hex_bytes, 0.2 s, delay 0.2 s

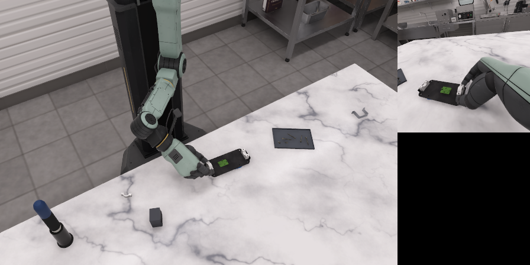R 32 961 660, 61 75 25, 40 -2 -92, 18, tips 19 30 149, 21 81 150, 8 53 78, -13 50 70. Camera 996, 0 76 65, 100 0 0

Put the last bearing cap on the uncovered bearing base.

800800800800800800C3D80C7C17FF7F28418018007FF8597FF7FD844
